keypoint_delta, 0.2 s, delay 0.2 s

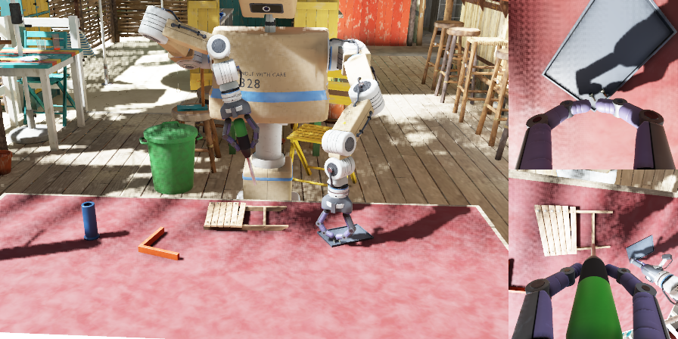R -27 560 1594, 24 97 -4, 97 -25 -6, 28, tips 0 -22 145, 0 23 146. L 248 810 1457, 0 100 0, 90 0 -43, 5, tips 0 11 130, 0 -10 131. Base. Camera 828, 0 37 93, 100 0 0

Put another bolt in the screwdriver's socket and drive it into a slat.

R500499500514496499485504501t500526488i500461479 L497510499506499497498499500t500500500i500500500 B500500500
